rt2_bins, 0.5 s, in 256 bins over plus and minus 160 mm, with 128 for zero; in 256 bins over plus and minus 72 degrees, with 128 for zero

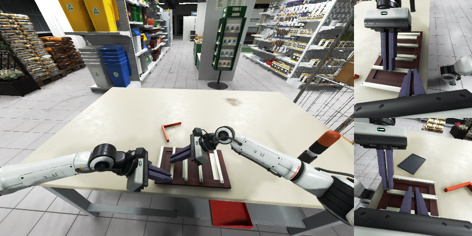R 467 46 38, 0 75 -66, 100 1 0, 9. L 385 59 33, 17 -66 -73, -96 -26 1, 6. Base. Head 4 38. Camera 156 6 520, 79 5 -61, 7 -100 0

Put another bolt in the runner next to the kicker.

0 128 128 128 128 128 128 236 127 135 142 128 132 130 213 128 128 128 128 128
